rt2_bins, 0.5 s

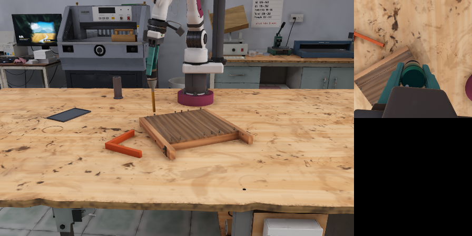R 312 -167 203, -3 -19 -98, -98 17 0, 35. Camera 1349 -32 384, -94 -4 -33, -4 100 -1

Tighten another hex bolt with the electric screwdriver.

0 128 128 120 128 128 128 174
